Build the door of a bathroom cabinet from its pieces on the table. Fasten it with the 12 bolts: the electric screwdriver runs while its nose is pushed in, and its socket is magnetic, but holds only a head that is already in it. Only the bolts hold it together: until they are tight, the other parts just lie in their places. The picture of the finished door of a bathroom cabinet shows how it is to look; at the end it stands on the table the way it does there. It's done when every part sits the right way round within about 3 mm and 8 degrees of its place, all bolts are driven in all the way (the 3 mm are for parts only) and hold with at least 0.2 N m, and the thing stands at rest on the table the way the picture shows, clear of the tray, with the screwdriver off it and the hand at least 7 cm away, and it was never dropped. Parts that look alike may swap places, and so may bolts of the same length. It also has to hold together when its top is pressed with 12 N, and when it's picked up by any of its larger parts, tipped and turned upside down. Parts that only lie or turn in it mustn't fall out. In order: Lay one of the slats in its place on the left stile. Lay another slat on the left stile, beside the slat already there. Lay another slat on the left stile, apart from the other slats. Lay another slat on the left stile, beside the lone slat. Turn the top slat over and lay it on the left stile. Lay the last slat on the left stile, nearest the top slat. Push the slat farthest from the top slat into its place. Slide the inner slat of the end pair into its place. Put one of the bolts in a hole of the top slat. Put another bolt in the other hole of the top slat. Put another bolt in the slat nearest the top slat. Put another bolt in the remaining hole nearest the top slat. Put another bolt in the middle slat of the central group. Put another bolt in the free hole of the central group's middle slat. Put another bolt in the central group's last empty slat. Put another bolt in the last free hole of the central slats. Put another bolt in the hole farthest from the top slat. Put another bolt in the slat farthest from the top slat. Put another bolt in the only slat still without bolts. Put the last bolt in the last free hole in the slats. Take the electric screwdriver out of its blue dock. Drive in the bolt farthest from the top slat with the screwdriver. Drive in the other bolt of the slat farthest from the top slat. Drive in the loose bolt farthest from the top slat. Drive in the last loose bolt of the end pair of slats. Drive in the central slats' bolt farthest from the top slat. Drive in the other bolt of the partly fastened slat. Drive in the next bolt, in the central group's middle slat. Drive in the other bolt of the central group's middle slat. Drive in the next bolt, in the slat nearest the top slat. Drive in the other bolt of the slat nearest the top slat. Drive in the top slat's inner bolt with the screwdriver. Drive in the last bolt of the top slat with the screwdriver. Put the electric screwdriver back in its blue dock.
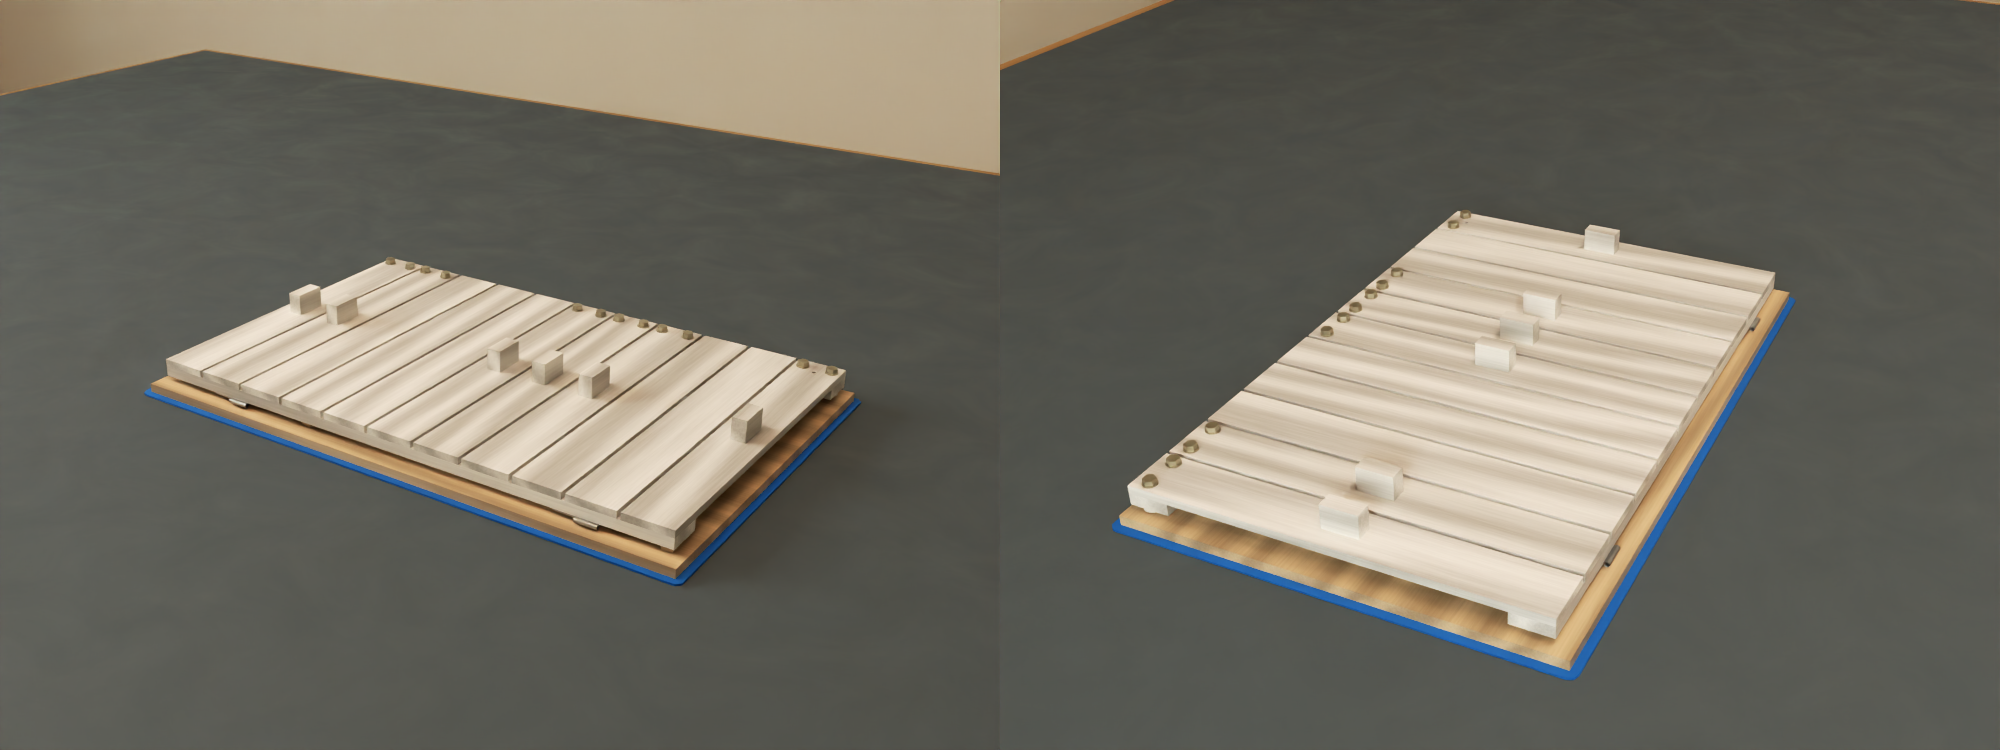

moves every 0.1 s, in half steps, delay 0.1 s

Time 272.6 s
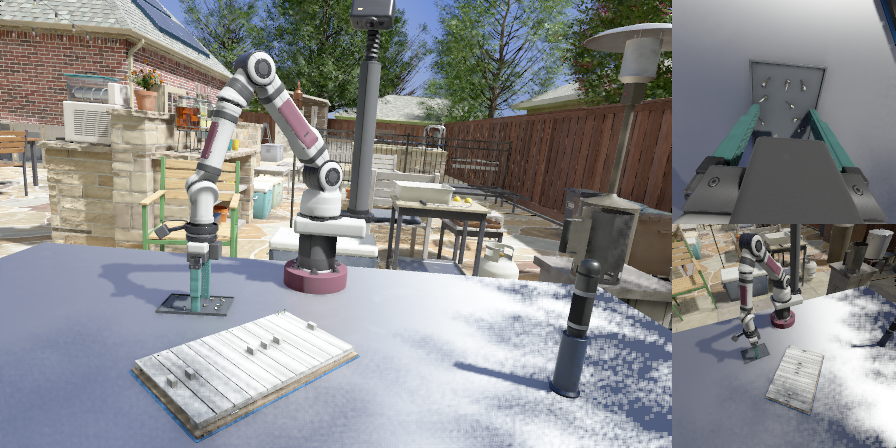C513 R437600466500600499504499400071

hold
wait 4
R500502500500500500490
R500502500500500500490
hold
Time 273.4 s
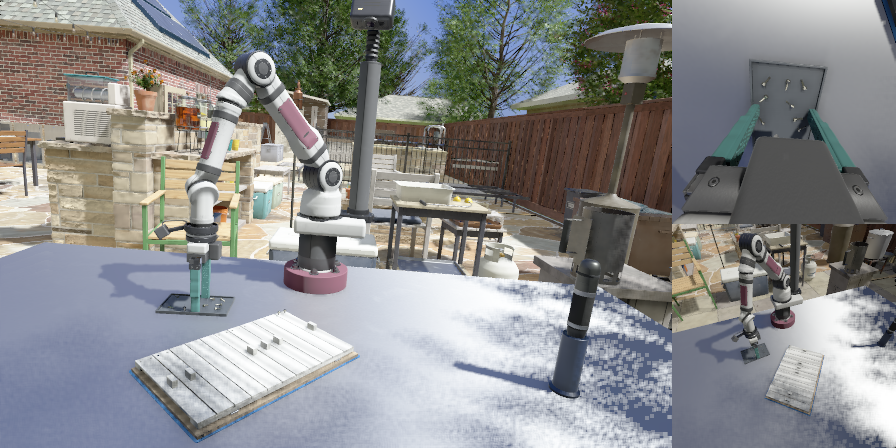C513 R437600466500600500504500400068

R500502500
hold
hold
hold
R500502500500500500506
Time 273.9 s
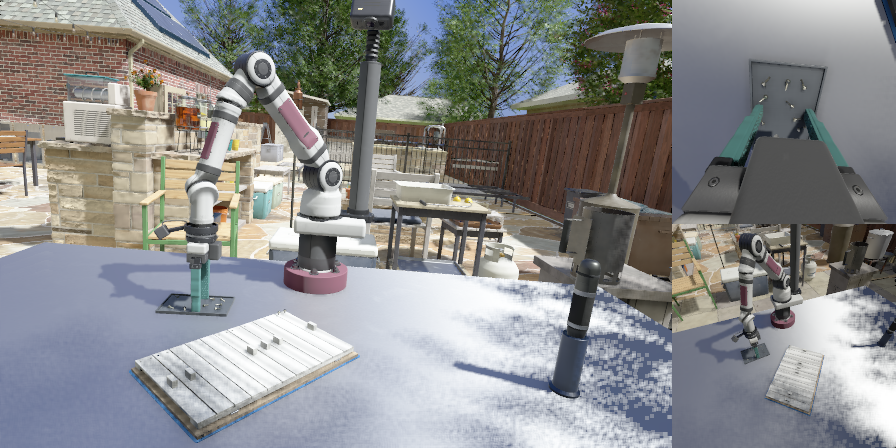C513 R437600466501600500504500400060

hold
R500502500500500500497
hold
hold
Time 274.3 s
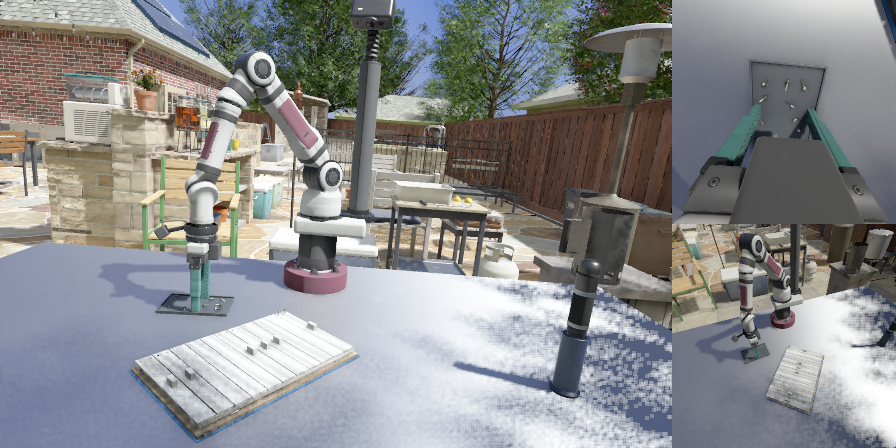C513 R437600466501600500505500400063

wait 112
R500496500
R500492500
R498484501502504504500
R495480502504508509492
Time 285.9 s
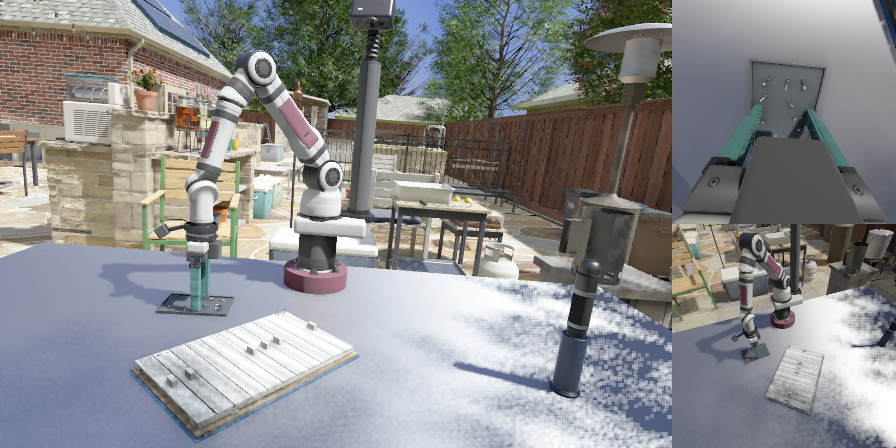C513 R437599466501600500505500400063

R491482504507512515500
R487484506509516520488
R485488507511520524500
R483490506512522526490
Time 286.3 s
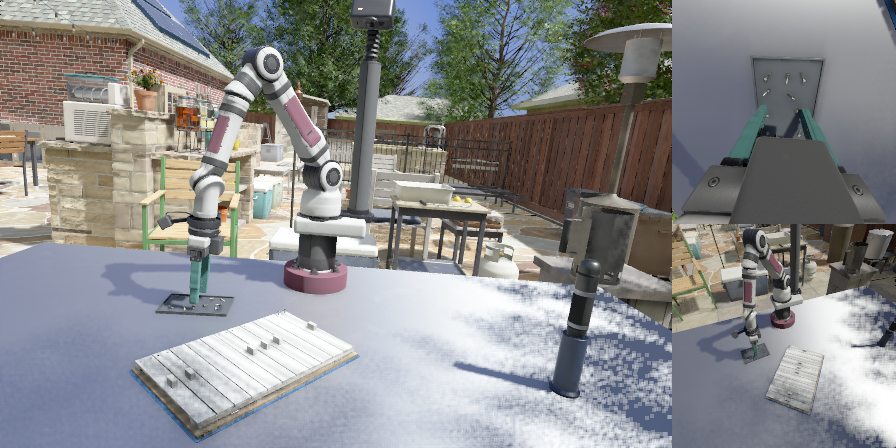C513 R435596466491600504496504400046

R483490506512522526500
R481490506512524527491
R481490506513524529500
R481492506513524529490
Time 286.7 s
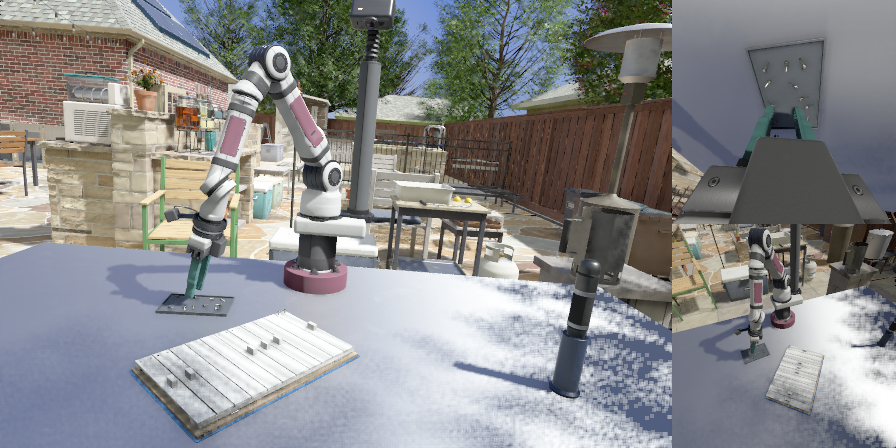C513 R432594468475596514480510403027

R482494508513524529500
R484494509513526529494
R484494507513526529500
R484496509513524529500
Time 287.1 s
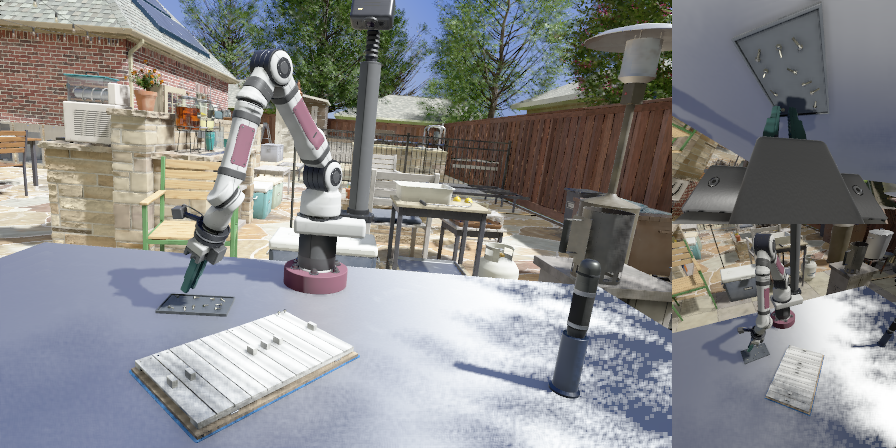C513 R428593469461587529461512409011

R484498509513524529500
R486498508513524529500
R486500508513524529500
R486502508513524529500
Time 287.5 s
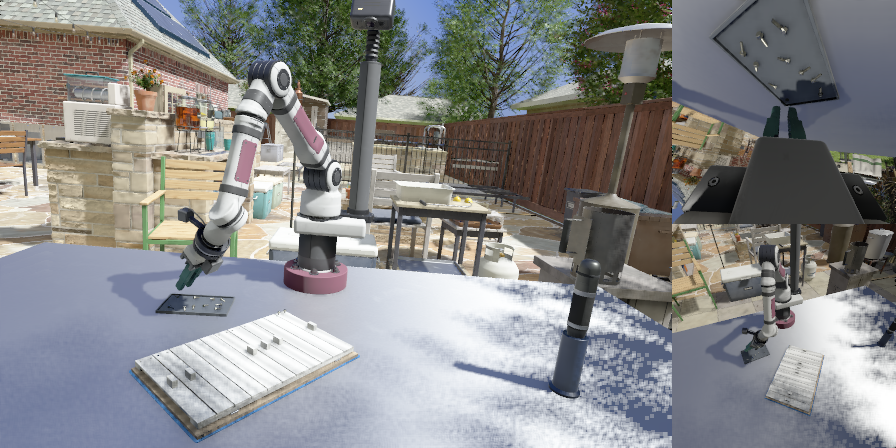C513 R425592471450575544443510418011

R486502508513524529500
R488504508512522527500
R490508507511518524500
R494512505508514518500
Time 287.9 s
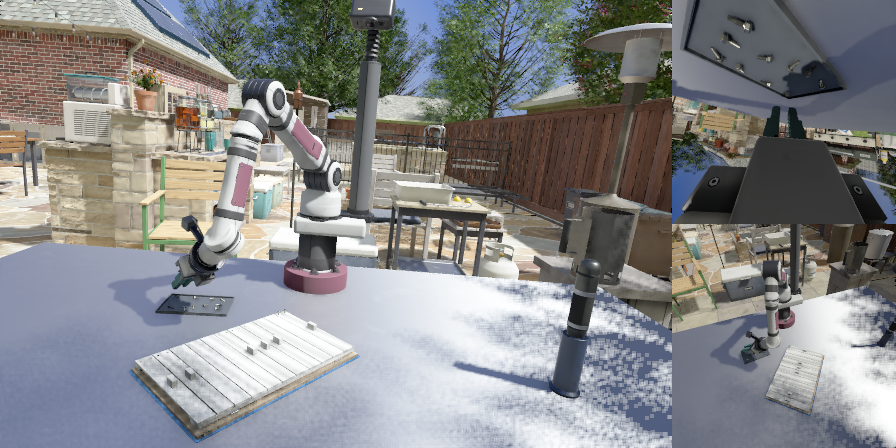C513 R422593473446560559429504430011

R495512504505510511500
R497510503503506507500
hold
hold
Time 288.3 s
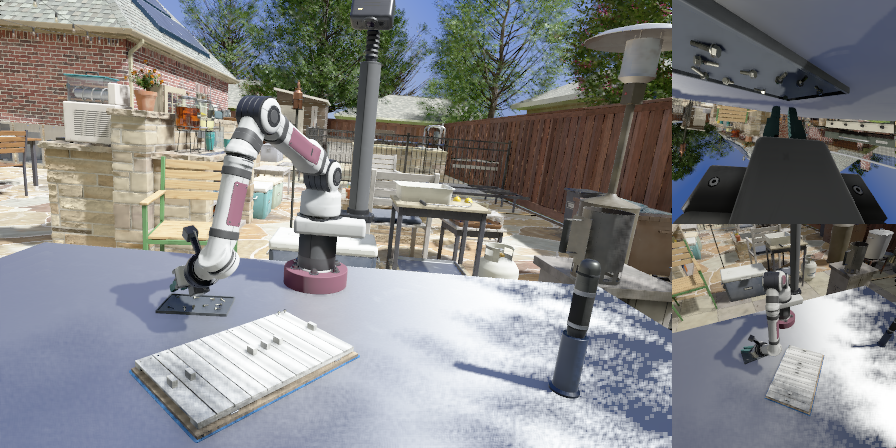C513 R421595474445551566423500436011

hold
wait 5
R500502500
R500504500
R500506500
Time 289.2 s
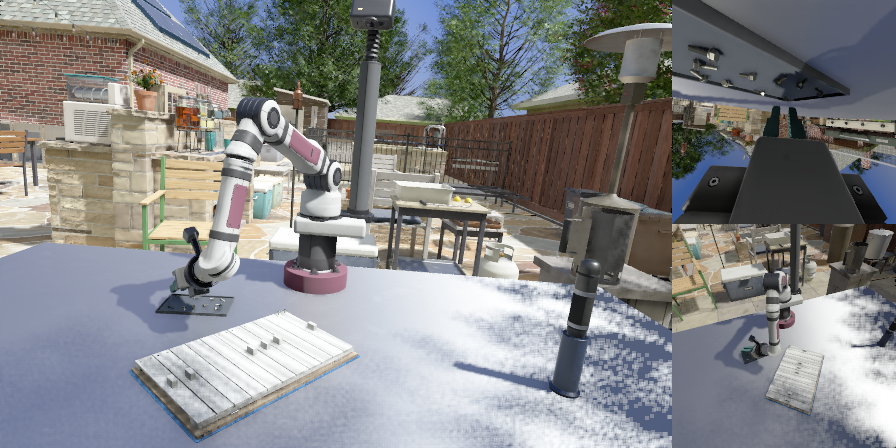C513 R421595474445551566423500436011

R500510500
R500514500500498500500
R499514498
R499512498
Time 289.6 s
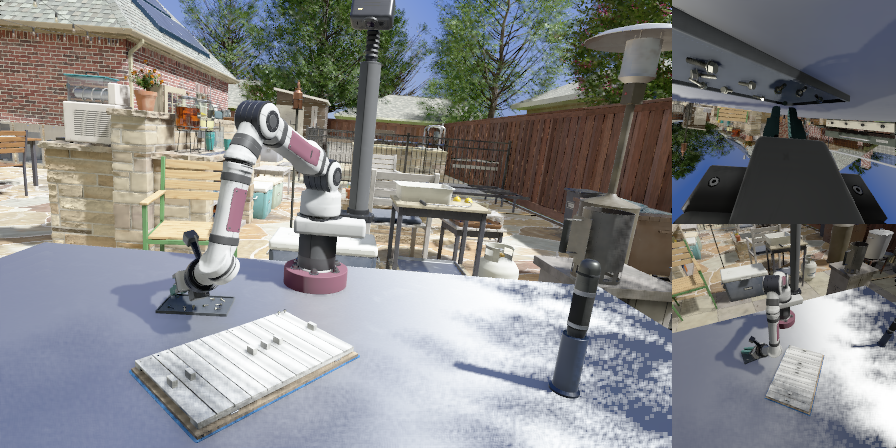C513 R421597474445551566423500436011

R500508500
R498506501499500498500
hold
R500502500
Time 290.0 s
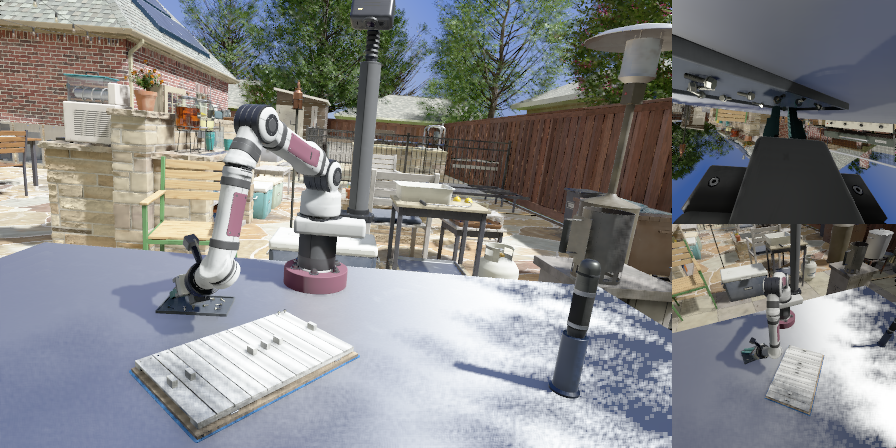C513 R420599474445551566424500435011

hold
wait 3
R500502500500500500489
hold
hold
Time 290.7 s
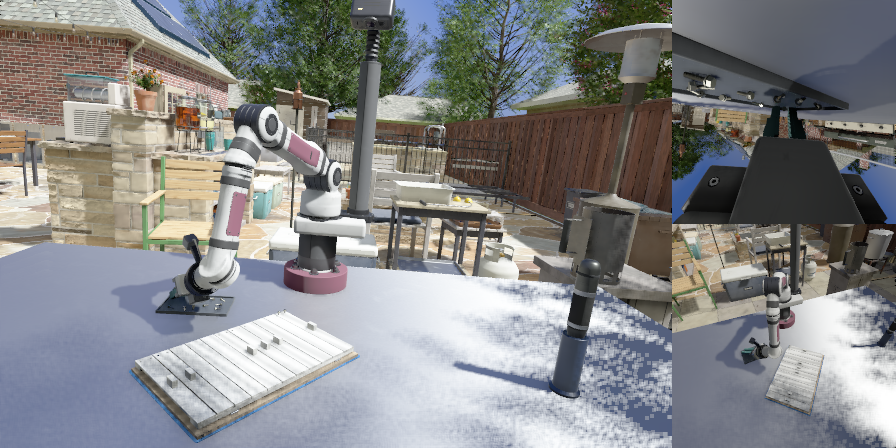C513 R420599474445551566424500435009

hold
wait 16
R500500500
R500498500
R500490500499500498500
